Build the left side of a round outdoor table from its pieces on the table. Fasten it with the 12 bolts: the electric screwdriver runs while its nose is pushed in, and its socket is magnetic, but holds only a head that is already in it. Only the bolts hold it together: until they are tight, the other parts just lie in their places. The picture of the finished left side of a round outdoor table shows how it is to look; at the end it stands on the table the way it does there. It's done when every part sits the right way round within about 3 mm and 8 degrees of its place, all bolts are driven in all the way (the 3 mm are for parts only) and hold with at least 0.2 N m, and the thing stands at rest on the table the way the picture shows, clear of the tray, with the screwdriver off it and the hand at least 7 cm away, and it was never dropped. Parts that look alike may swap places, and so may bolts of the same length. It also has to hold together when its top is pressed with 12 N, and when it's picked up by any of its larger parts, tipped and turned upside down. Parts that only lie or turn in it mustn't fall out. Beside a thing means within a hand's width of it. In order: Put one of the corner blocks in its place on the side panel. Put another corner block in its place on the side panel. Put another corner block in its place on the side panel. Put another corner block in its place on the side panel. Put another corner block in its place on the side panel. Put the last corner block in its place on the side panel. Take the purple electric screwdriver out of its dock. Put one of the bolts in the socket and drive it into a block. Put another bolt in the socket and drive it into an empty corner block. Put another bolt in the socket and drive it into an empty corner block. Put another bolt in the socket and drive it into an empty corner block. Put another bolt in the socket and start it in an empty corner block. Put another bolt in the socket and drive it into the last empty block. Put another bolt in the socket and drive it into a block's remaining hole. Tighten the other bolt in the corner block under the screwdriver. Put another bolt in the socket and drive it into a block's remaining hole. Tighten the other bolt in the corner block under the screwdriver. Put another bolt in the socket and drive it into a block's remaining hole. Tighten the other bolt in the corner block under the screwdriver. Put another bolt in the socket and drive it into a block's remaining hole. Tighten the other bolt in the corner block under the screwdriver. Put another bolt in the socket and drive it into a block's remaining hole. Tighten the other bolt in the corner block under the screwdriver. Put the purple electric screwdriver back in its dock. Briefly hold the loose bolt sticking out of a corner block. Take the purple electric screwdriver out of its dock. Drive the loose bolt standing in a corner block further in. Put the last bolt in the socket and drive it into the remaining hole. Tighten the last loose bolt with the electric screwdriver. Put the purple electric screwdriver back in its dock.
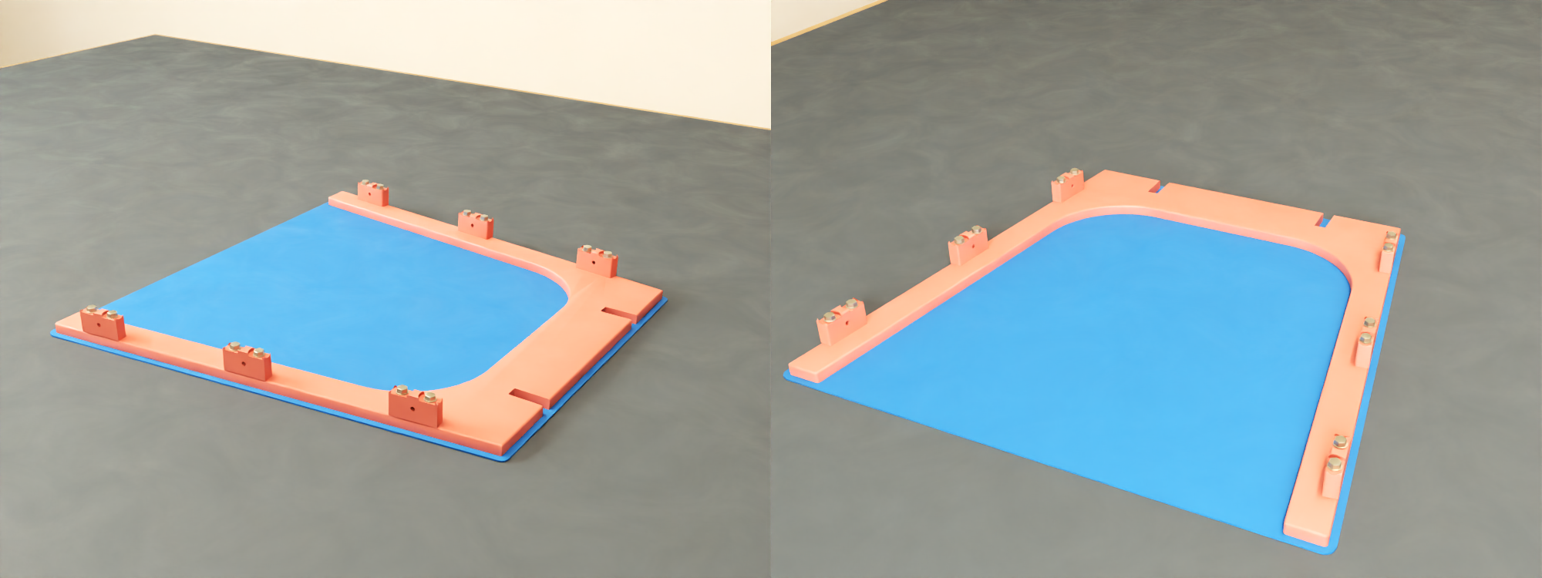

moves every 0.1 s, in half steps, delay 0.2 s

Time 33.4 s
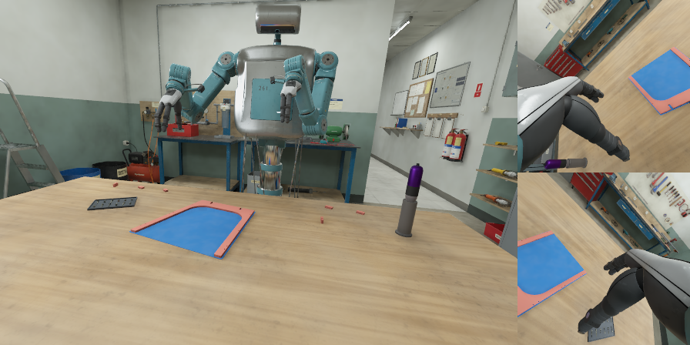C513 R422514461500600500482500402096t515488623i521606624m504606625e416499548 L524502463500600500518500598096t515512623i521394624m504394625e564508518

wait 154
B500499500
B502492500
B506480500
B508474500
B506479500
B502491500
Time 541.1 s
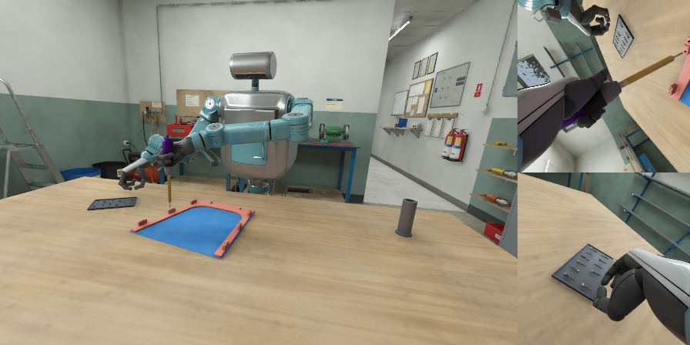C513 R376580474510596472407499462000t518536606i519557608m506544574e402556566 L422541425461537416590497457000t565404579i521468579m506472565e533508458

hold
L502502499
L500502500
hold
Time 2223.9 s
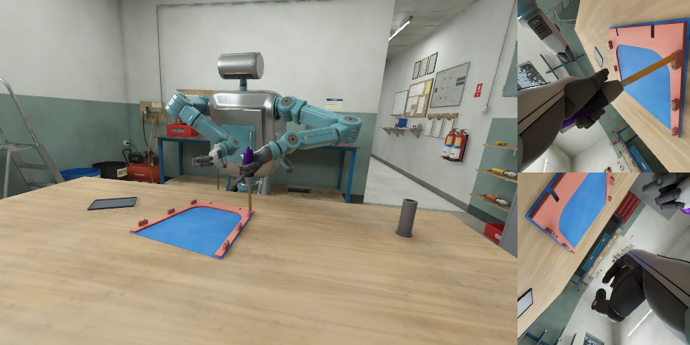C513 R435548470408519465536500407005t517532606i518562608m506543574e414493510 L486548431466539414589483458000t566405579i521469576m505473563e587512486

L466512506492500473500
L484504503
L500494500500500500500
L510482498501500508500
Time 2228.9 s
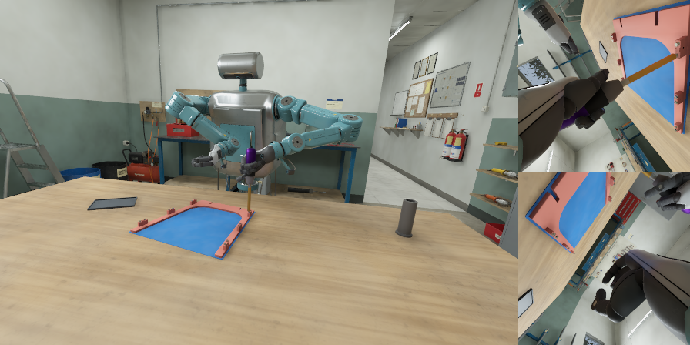C513 R435548470408519465536500407005t517532606i518562608m506543574e414493510 L489545426462536415590495458000t566405579i521469576m505473563e590508488

L500508500
L499510498
hold
L502508499
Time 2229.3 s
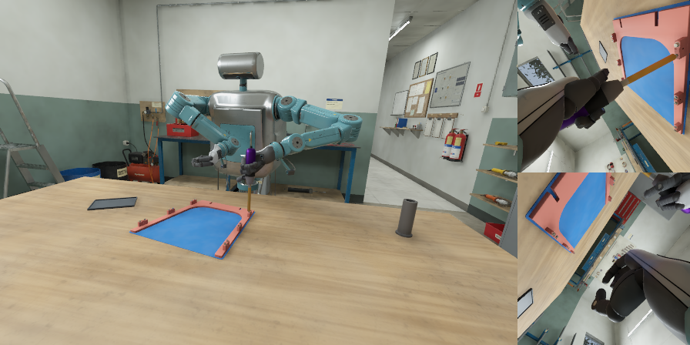C513 R435548470408519465536500407005t517532606i518562608m506543574e414493510 L489546426462537415590495457000t566405579i521469576m505473563e590508488

L502510499
hold
hold
hold
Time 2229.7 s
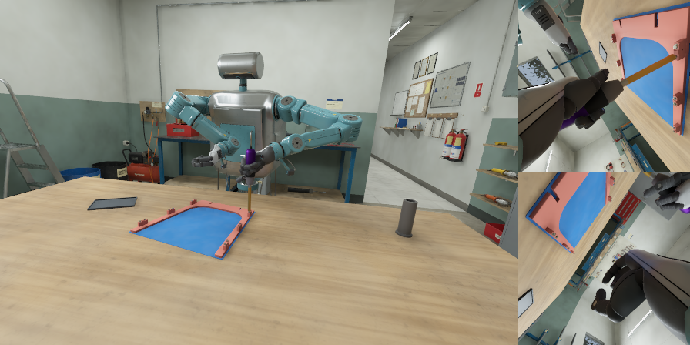C513 R435548471408519465536500407005t517532606i518562608m506543574e414493510 L489546426462537415590495457000t566405579i521469576m505473563e590508488

L502508499
hold
hold
L502508499
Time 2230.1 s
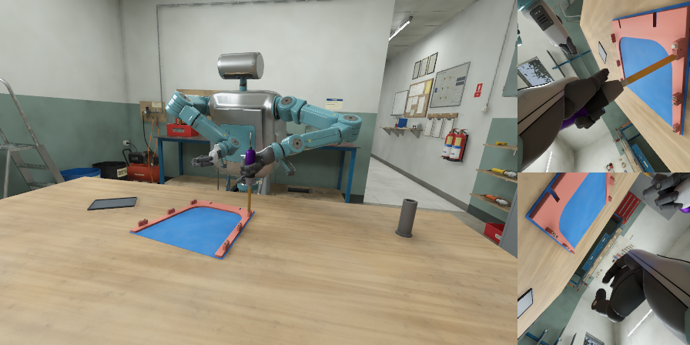C513 R435548471408519465536500407005t517532606i518562608m506543574e414493510 L489547426462537415590495457000t566405579i521469576m505473563e590509488

L502510499
hold
hold
hold
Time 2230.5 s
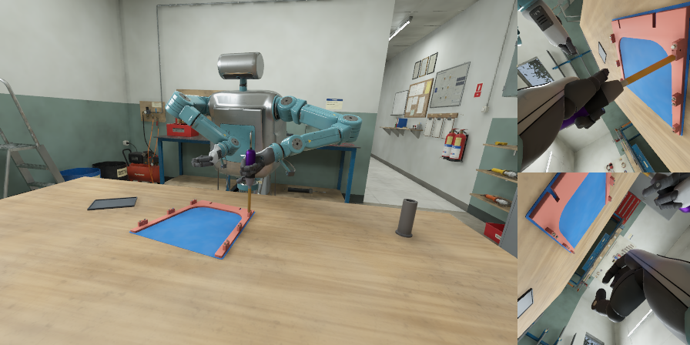C513 R435548471408519465536500407005t517532606i518562608m506543574e414493510 L489547426462537415590495457000t566405579i521469576m505473563e590509488

L502510499
hold
hold
hold
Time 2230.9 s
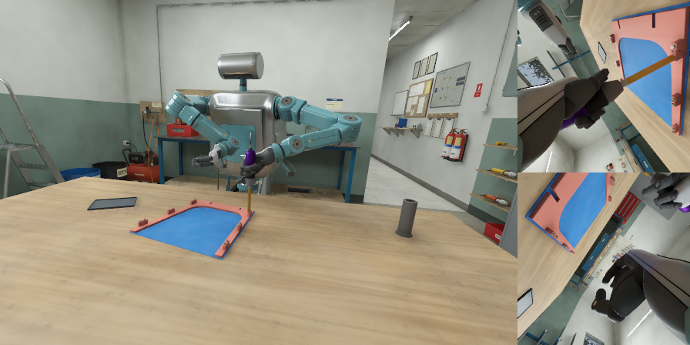C513 R435548471408519465536500407005t517532606i518562608m506543574e414493510 L489547426462537415590495457000t566405579i521469576m505473563e590509488

L502510499
hold
L501510497
hold
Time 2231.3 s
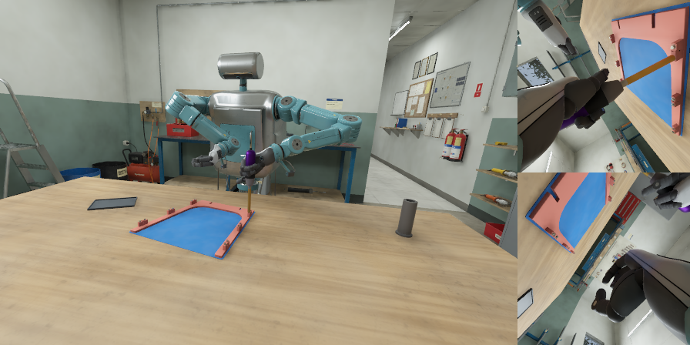C513 R435548471408519465536500407005t517532606i518562608m506543574e414493510 L489547426462537415590495457000t566405579i521469576m505473563e590509488

L502510499
hold
L502510499
hold
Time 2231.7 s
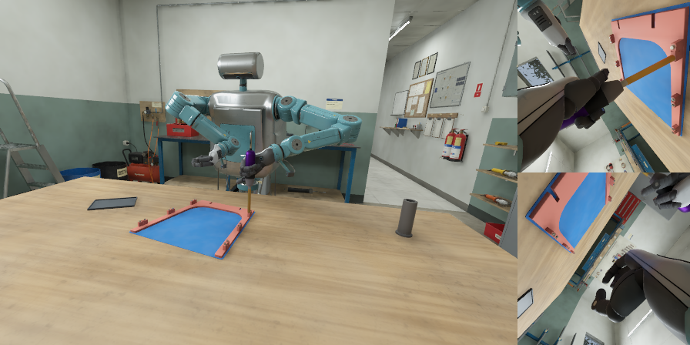C513 R435548471408519465536500407005t517532606i518562608m506543574e414493510 L489548426462537415590495457000t566405579i521470576m505473563e590509488

hold
L504512498
hold
hold
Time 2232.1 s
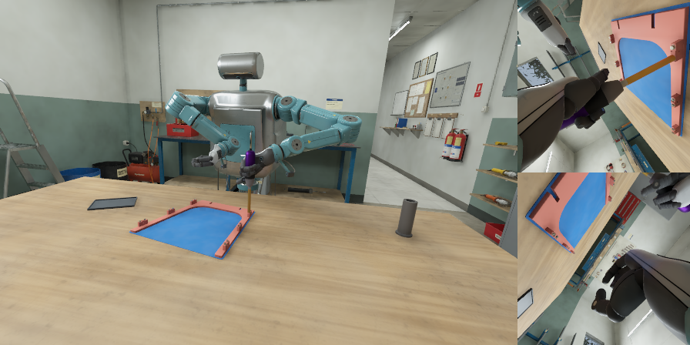C513 R435548471408519465536500407005t517532606i518562608m506543574e414493510 L489548426462537415590495457000t566405579i521470576m505473563e590509488

hold
hold
hold
Li501500491
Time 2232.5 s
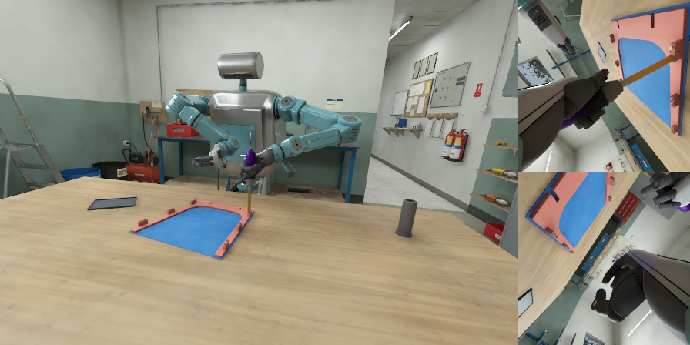C513 R435548471408519465536500407005t517532606i518562608m506543574e414493510 L489548426462537415590495458000t566405579i521470576m505473562e590509488

hold
Le499488494
hold
L502504499
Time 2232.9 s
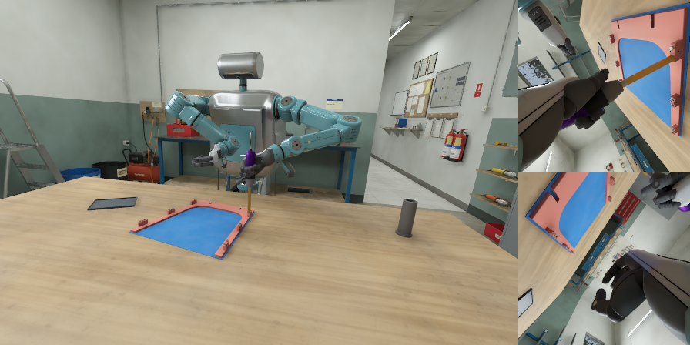C513 R435548471408519465536500407005t517532606i518562608m506543574e414493510 L489548426462537415590495457000t566405579i521470576m505473562e590508487

L504500500
L504500500
L502500499
L495502502499500494500
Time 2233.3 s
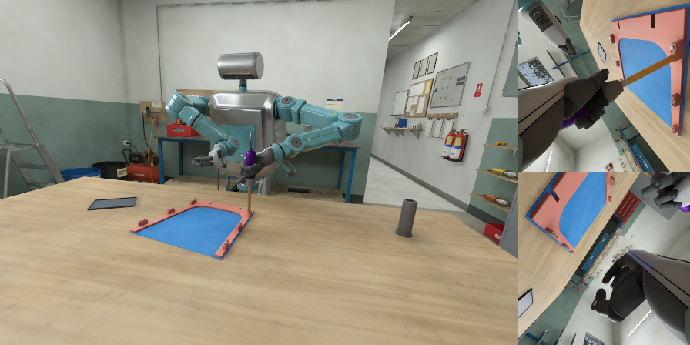C513 R435548470408519465536500407005t517532606i518562608m506543574e414493510 L489547426462537415590495457000t566405579i521470576m505473562e590506487

L483504505495500485500
L471506508494500476500
L463510510493500470500
L458512510492500466500
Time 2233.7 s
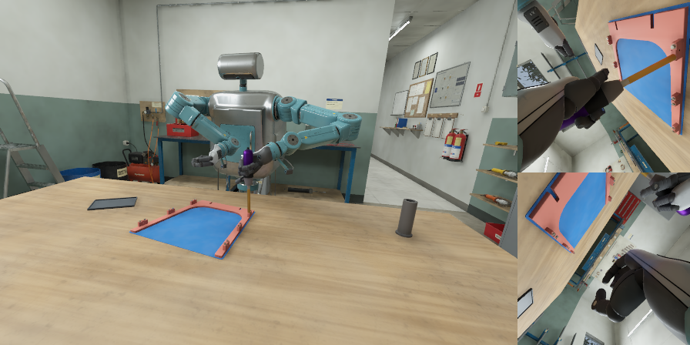C513 R435548470408519465536500407005t517532606i518562608m506543574e414493510 L486547427466538414589485458000t566405579i521470576m505473562e587508484

L458514510492500466500
L470510507493500475500
L488502503497500488500
L504492498501500502500
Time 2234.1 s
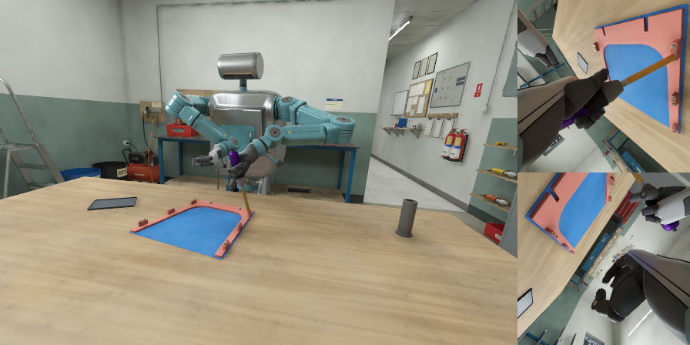C513 R435548470408519465536500407005t517532606i518562608m506543574e414493510 L478549428474540412583463459000t566405579i521470576m505473562e578511477

L514480496502500510500
L514474496504500514500
L508474494504500514500
L504482494502500510500
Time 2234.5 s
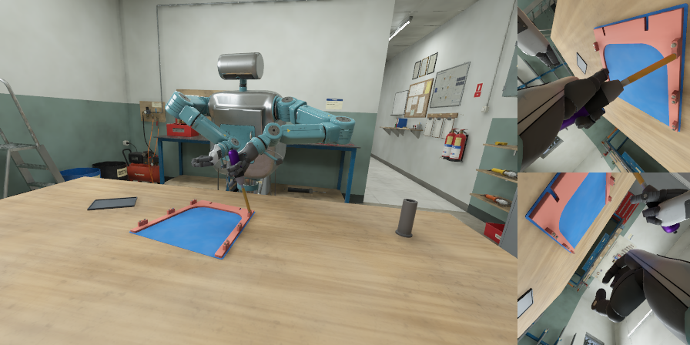C513 R435548470408519465536500407005t517532606i518562608m506543574e414493510 L480547428473540412585467459000t566405579i521470576m505473563e581509479

hold
hold
hold
hold
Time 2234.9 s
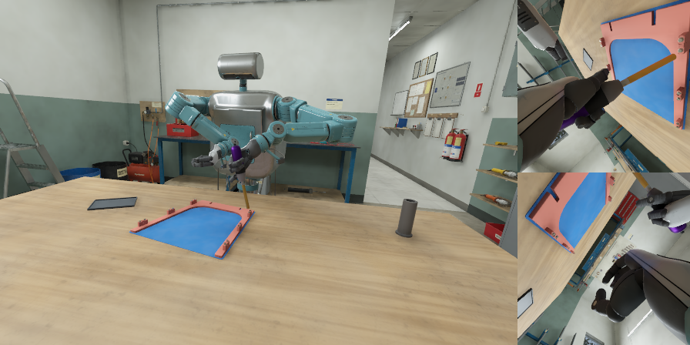C513 R435548470408519465536500407005t517532606i518562608m506543574e414493510 L481544427471539413586472459000t566405579i521470576m505473563e582509479

L501498502
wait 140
L500492500
L500480500
L506460499500496500500
L516440502500492500500
L527422501501488502500
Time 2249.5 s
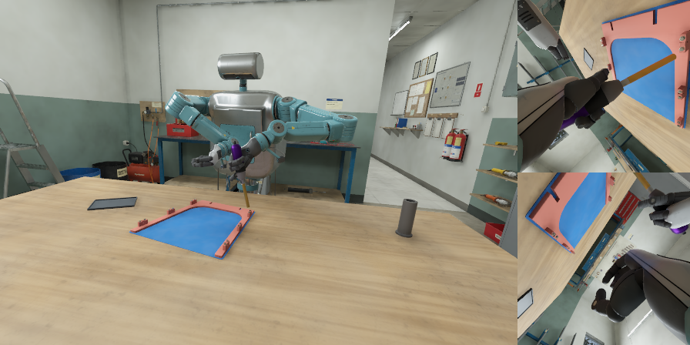C513 R435548470408519465536500407005t517532606i518562608m506543574e414493510 L481542427471539413587472459000t566405579i521470576m505473563e582507479

L538412501501484502500
L548416500498478501500
L557430501498472501500
L565450499497468503500
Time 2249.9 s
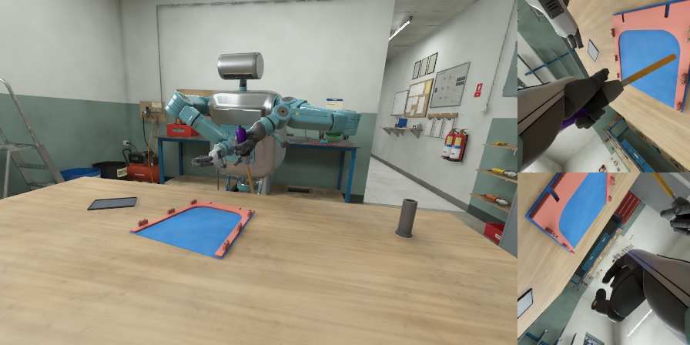C513 R435548470408519465536500407005t517532606i518562608m506543574e414493510 L488525427480538410591472468000t566405579i521470576m505473563e587500482

L572470499497466503500
L575486502496464502500
L580492502496462502500
L580496502497460503500
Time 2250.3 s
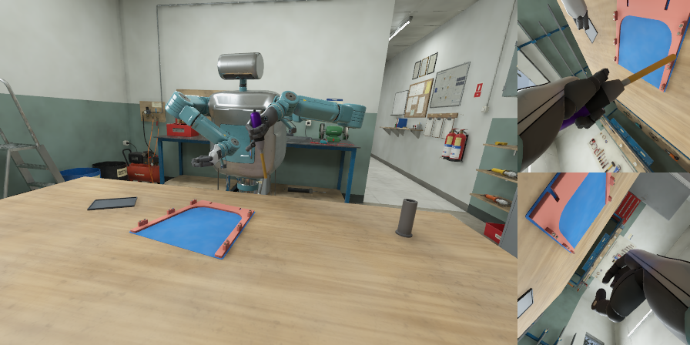C513 R435548470408519465536500407005t517532606i518562608m506543574e414493510 L503516427501536407596474491000t566405579i521470576m505473563e594495490

L579498500497460503500
L579500500496462502500
L581502499496462502500
L581502499497462503500
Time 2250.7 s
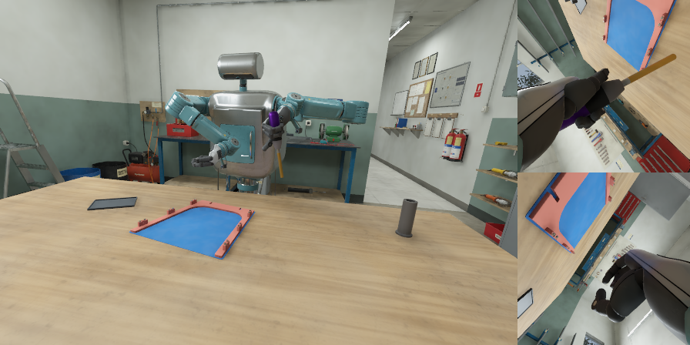C513 R435548470408519465536500407005t517532606i518562608m506543574e414493510 L521515427527533410595476519000t566405579i521470576m505473563e600492497

L578500498497462503500
L577498496496462502500
L578498498496462502500
L579498500497462503500
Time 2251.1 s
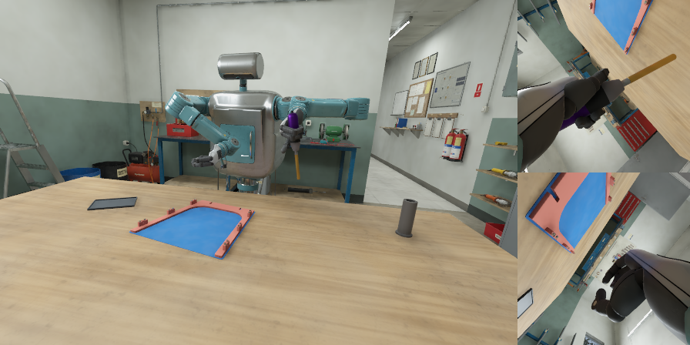C513 R435548470408519465536500407005t517532606i518562608m506543574e414493510 L539515427550531419586479546000t566405579i521470576m505473563e603488503

L581500499497462503500
L584500498497462503500
L584500498497462503500
L583498496497462503500
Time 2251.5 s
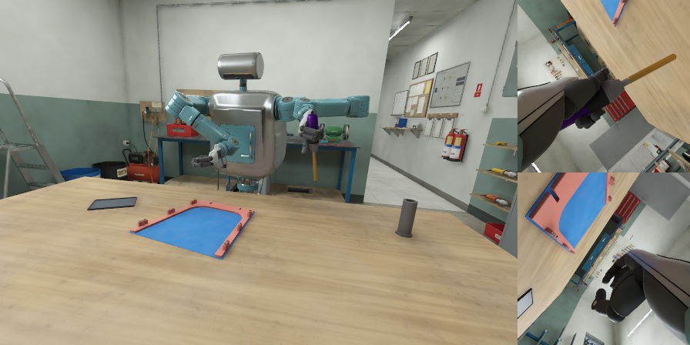C513 R435548470408519465536500407005t517532606i518562608m506543574e414493510 L558515427570530435571483569000t566405579i521470576m505473563e604485508

L582498497497462503500e503502507
L579500496495462504500
L578500494495462504500
L580502493497462503500
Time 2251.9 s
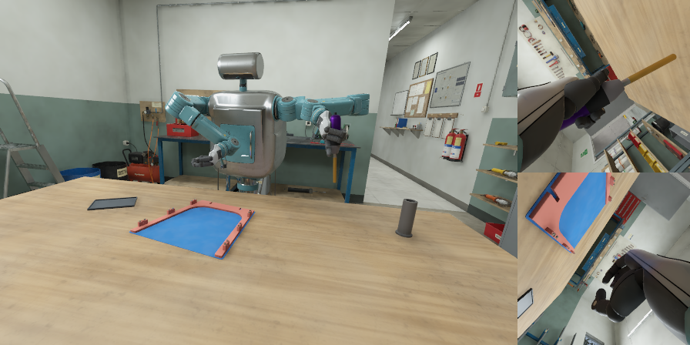C513 R435548470408519465536500407005t517532606i518562608m506543574e414493510 L576515427585530457549486586000t566405579i521470576m505473563e605485510

L580500493497462503500
L581498495495462504500
L583498494495462504500
L583498494497464503500
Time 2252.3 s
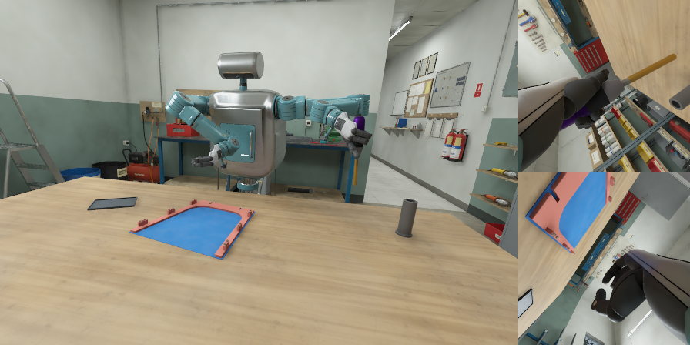C513 R435548470408519465536500407005t517532606i518562608m506543574e414493510 L594515427593532481523490597000t566405579i521470576m505473563e605485509

L583498494497464503500
L583500494495462502500
L583506494495462502500
L578508494497466503500
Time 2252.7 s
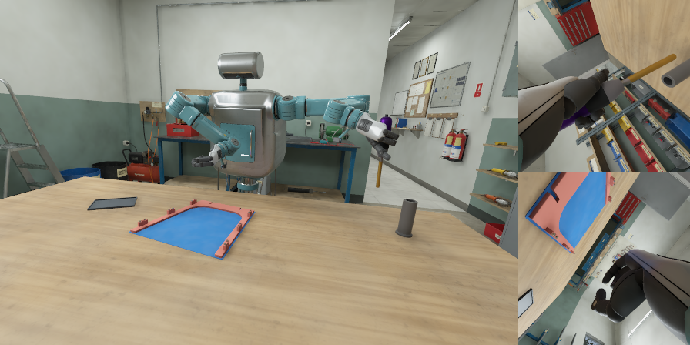C513 R435548470408519465536500407005t517532606i518562608m506543574e414493510 L613515426594533507495493600000t566405579i521470576m505473563e604486507

L568506496497472503500
L552504499497478503500
L536502497496486502500
L518502496498492501500
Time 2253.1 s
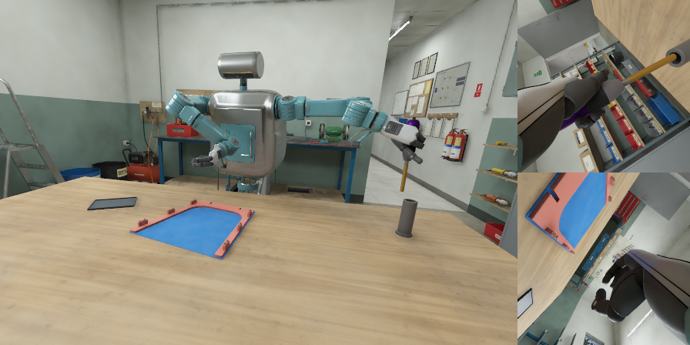C513 R435548470408519465536500407005t517532606i518562608m506543574e414493510 L629517426589535529471495596000t566405579i521470576m505473563e602489503

L505500498
L500498500
hold
hold
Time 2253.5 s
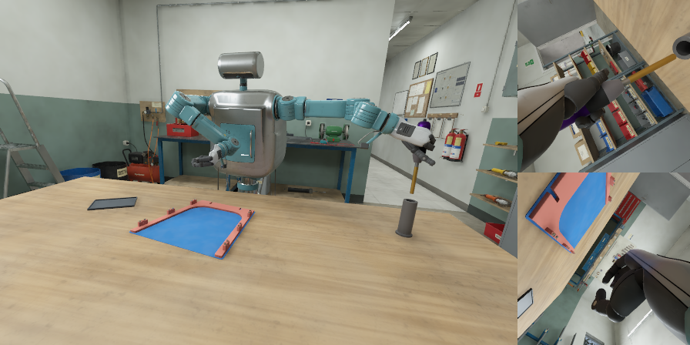C513 R435548470408519465536500407005t517532606i518562608m506543574e414493510 L632518426587536534465496594000t566405579i521470576m505473563e602489501

L500498500497500503500
hold
hold
hold
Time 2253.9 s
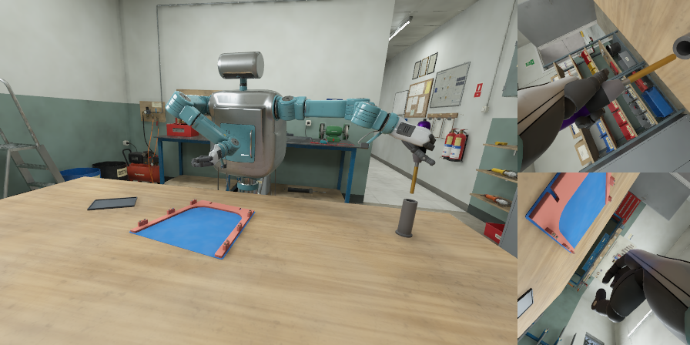C513 R435548470408519465536500407005t517532606i518562608m506543574e414493510 L633518426587537533466497594000t566405579i521470576m505473563e602489502

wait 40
L500500500
L502504499
L503512497500502504500
L505518496
L505526496500502504500
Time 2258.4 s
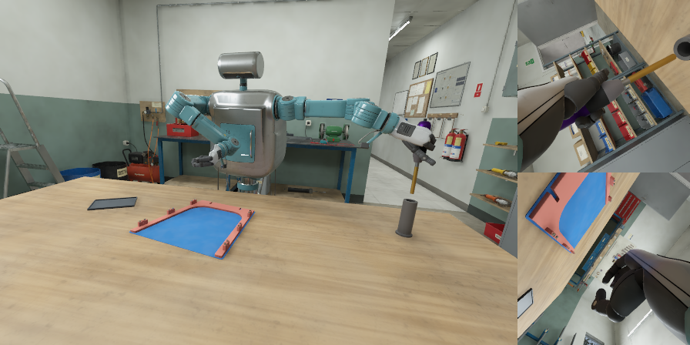C513 R435548470408519465536500407005t517532606i518562608m506543574e414493510 L633519426587537533466497594000t566405579i521470576m505473563e602489502

L503536497500502504500
L501544497502500504500
L499550498
L499554498
